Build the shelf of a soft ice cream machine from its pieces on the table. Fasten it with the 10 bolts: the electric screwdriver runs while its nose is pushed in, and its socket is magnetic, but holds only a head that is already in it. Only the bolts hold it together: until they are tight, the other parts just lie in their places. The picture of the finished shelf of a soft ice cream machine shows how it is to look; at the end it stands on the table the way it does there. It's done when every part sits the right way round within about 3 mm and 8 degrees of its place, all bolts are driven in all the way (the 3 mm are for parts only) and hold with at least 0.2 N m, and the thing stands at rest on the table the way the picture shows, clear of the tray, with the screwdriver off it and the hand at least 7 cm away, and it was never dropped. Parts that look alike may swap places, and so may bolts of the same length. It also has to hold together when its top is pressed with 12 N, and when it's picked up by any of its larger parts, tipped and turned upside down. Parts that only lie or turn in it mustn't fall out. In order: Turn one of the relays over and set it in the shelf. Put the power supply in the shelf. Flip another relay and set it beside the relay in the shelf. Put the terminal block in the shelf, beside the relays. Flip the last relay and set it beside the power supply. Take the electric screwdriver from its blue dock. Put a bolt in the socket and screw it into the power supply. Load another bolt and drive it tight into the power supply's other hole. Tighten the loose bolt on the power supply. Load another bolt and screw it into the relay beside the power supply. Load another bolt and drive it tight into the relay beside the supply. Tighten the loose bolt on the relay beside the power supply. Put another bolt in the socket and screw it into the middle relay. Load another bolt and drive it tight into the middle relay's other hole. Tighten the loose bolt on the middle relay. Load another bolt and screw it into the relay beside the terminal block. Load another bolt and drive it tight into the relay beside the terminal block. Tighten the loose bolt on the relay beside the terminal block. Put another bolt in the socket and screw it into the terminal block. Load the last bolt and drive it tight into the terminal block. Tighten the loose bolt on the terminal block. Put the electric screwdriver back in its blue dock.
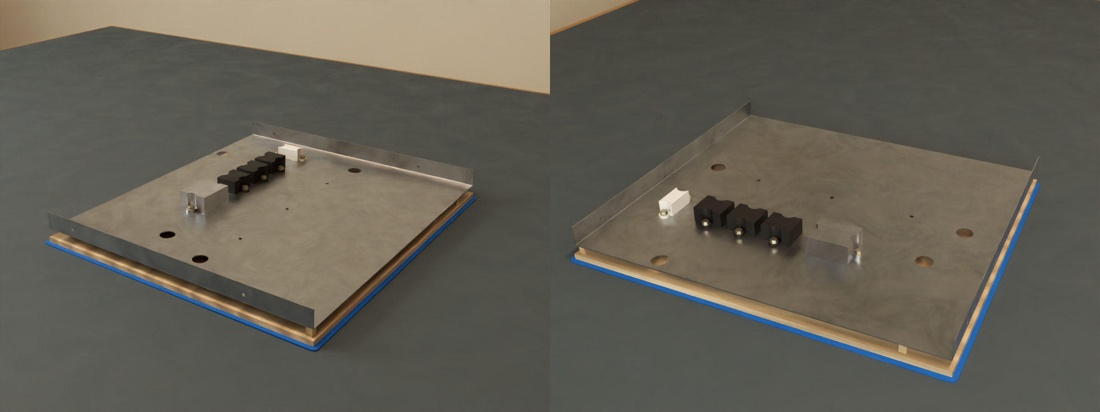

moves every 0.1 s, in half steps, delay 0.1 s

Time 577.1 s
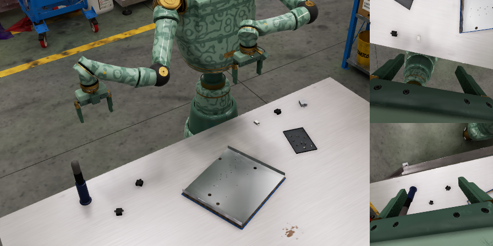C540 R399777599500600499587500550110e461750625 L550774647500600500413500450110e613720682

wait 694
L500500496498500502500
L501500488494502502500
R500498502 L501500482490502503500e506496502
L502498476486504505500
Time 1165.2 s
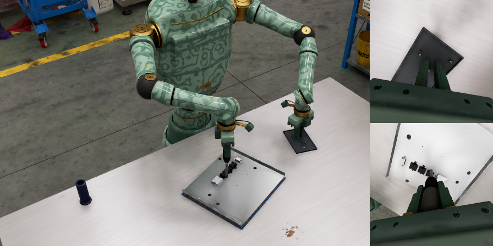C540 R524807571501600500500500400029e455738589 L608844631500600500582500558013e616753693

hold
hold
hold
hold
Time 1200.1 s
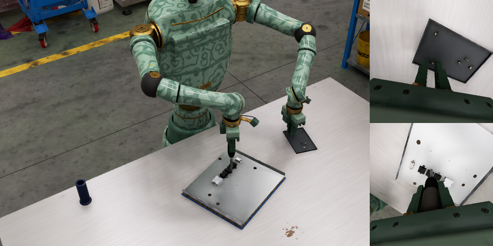C540 R529806576501600501500501400029e459736589 L599841632500600500542500409015e617750692

L500510500
L500508500
L500508500
L500504500
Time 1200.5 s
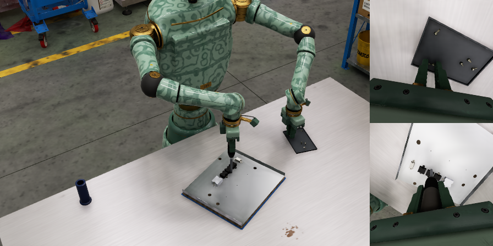C540 R529806576501600501500501400029e459736589 L599844631500600500541500409015e616752692

hold
L500498500500500500497
L500498500500500500496
hold
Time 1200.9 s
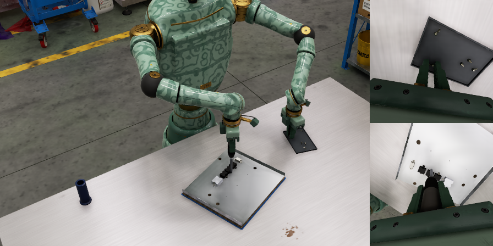C540 R529806576501600501500501400029e459736589 L599844631500600500541500409012e616752692

hold
L500500500500500500497
hold
hold
hold
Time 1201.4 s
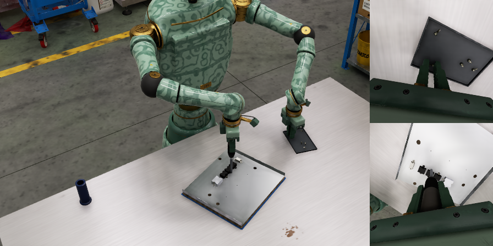C540 R529806576501600501500501400029e459736589 L599844631500600500541500409012e616752692

hold
hold
hold
hold
hold
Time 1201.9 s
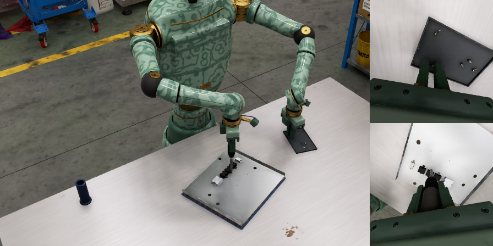C540 R529806576501600501500501400029e459736589 L599844631500600500541500409012e616752692

L500494500
L500484500
L510484503
L528494508
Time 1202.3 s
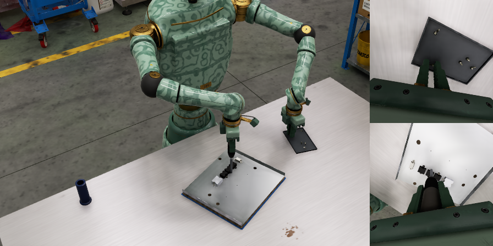C540 R529806576501600501500501400029e459736589 L599842631500600500541500409012e616751692

L528506508
L514512505
L502512502500500500505
hold
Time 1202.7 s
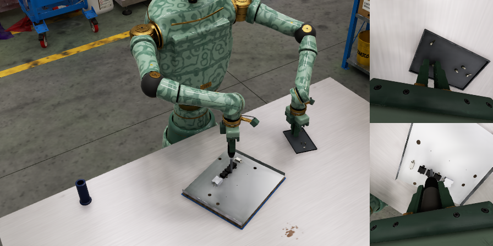C540 R529806576501600501500501400029e459736589 L604843633500600500541500409012e617751694

hold
hold
hold
hold
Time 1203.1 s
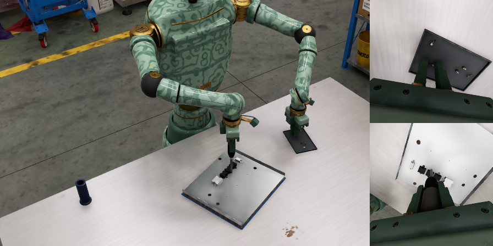C540 R529806576501600501500501400029e459736589 L604844633500600500541500409017e617752694

hold
hold
L500494500500498500500
L500486498500494500500
L500484498500476500500
